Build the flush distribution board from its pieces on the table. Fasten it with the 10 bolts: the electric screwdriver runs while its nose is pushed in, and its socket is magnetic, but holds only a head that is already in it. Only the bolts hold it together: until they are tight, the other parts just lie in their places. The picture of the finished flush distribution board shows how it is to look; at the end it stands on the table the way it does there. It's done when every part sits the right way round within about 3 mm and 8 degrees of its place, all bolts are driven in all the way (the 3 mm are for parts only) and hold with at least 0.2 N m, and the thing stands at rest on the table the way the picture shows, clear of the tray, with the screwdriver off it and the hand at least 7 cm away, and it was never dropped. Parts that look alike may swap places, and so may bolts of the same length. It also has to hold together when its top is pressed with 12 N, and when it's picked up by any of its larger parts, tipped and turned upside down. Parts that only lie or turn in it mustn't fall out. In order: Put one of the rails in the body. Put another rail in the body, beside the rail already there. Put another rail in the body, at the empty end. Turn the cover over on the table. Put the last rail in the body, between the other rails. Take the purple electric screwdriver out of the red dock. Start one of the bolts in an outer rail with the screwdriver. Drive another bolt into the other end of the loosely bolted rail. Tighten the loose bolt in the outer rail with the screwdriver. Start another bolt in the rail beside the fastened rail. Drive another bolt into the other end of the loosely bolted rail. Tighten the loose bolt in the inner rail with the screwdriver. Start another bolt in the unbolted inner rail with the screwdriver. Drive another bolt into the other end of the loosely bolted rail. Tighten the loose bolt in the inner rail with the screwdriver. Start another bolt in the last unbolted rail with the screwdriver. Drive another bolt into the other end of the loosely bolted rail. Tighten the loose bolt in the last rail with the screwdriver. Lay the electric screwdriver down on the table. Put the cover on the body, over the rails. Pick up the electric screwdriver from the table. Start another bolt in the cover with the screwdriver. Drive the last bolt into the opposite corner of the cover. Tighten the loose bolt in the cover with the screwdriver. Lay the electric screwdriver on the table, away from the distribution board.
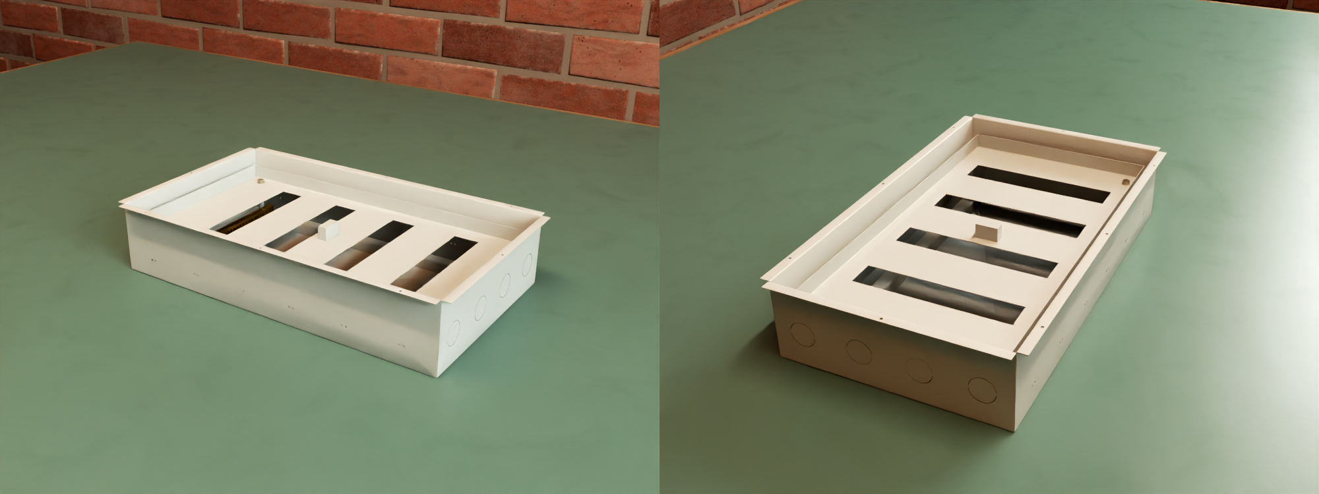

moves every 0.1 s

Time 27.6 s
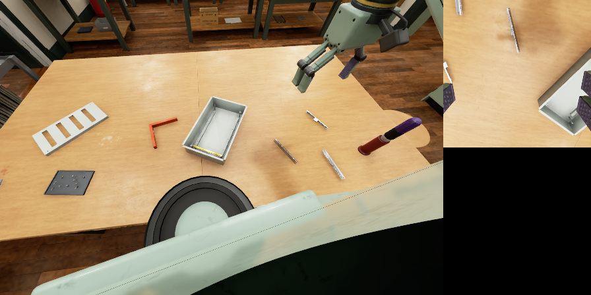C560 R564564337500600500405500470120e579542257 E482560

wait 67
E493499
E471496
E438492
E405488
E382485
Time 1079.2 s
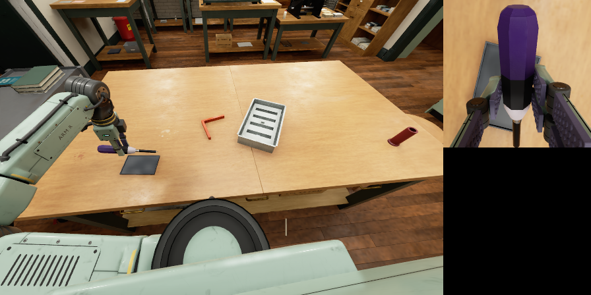C553 R404620341480598495477500597030e409566254 E492554

R556485537498514510500
R557486536499514510500e510482548
R556487535500514509500
R554487534500514510500e517483549
R557487534500514510500
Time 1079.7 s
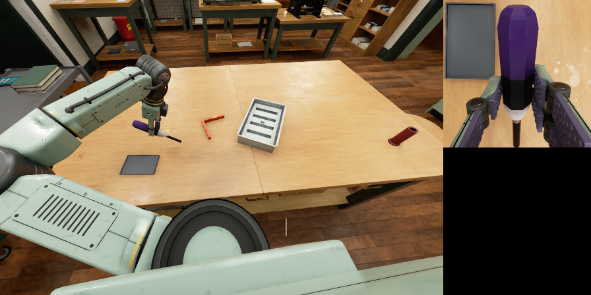C553 R434612360462592501502500600030e415556280 E492554

R559487533501514510500e526484552
R560487532502515510500
R559488530503514510500e533486547
R561489529503514509500
R562489528503515510500
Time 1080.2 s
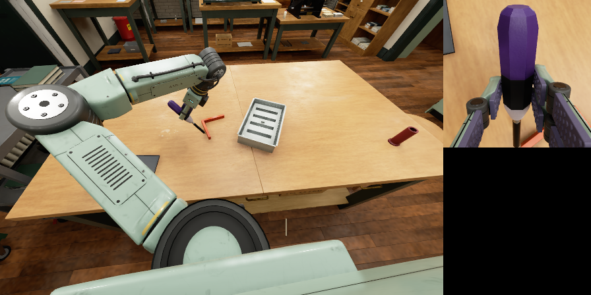C553 R465606377447584515528500596030e431549306 E492554

R561489526504515510500e543490541
R563490526505515509500
R563489525505514509500e548491534
R562488523505514509500
R562487522506514509500
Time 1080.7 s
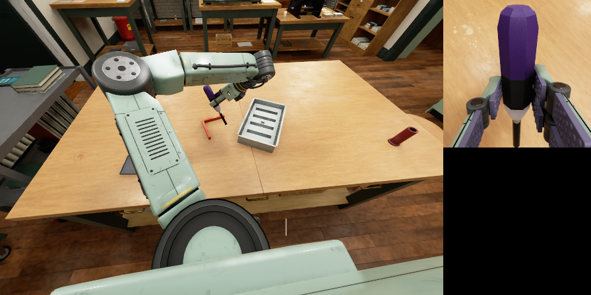C553 R498601390440571536552500586030e456545326 E492554

R561489520506514508500e548495521
R561490519507515508500
R560490517507515507500
R559491516507515507500e545498511
R558492517508514507500
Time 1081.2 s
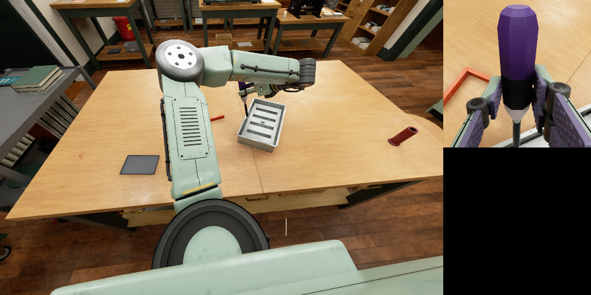C553 R530596400443557558572500570030e481544335 E492554

R560493517509515507500
R559494517508515506500e542503505
R558494516508515505500
R557492515509515505500
R554494513510515505500e534505499
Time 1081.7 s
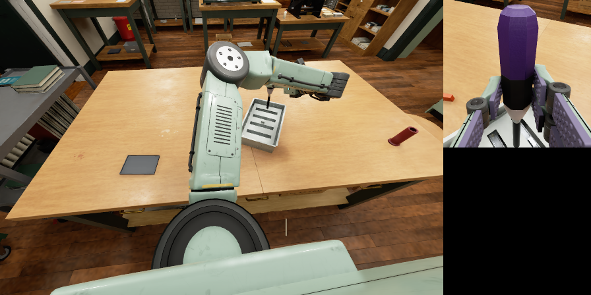C553 R561593409455541579587500549030e504546338 E492554

R552495512510515504500
R546500510509513503500
R535507508507510503500
R520514505504506502500
R507518502e506508502
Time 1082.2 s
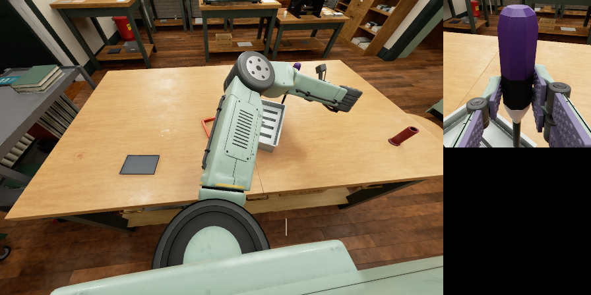C553 R583594413470527592595500531030e517551337 E492554

R499514501
hold
hold
hold
hold
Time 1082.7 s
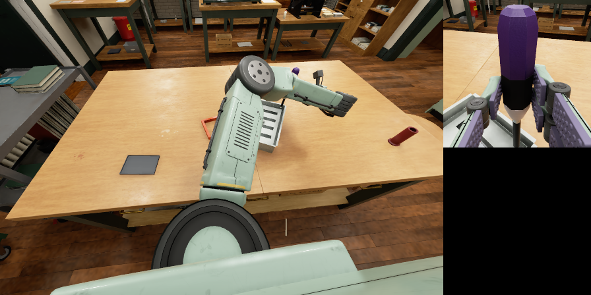C553 R582598413470527592595500531030e517553338 E492554

hold
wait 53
R500500500
R501505500
R501510500
R501511500
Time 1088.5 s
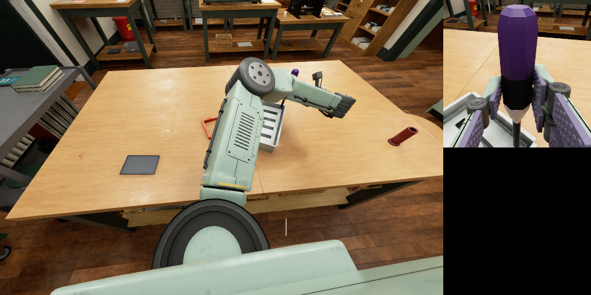C553 R583600414470527592595500531030e518554338 E492554

R500508500
R500504499
R500502499
hold
hold
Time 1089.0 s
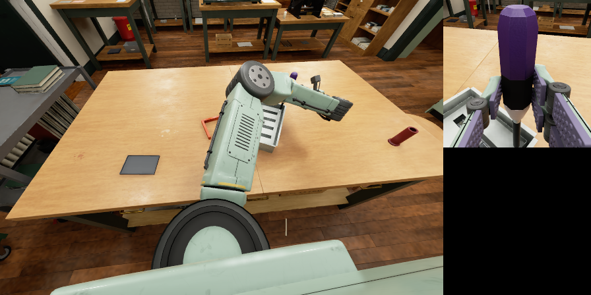C553 R583603413470527592595500531030e518556338 E492554

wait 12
R500500500
hold
R500501500
R500502500
R500502499
R500502499
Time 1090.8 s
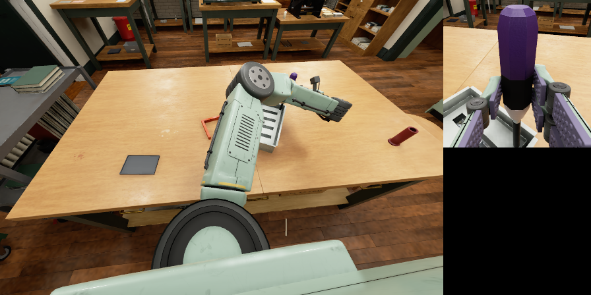C553 R583604414470527592595500531030e518556339 E492554

R500502500
hold
R500501500
R500499500
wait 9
R501499499
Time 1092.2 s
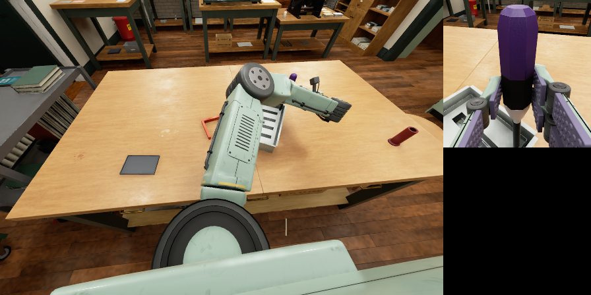C553 R583605414470527592595500531030e518557339 E492554

R501499500
R501500500
hold
R501500499
R500500498
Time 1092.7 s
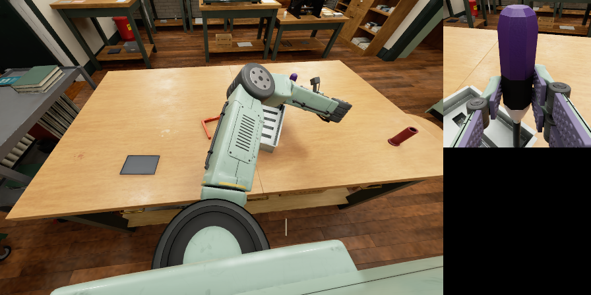C553 R583605414470527592595500531030e519557339 E492554

hold
R499500499
R499500500
R498501501
R498501502
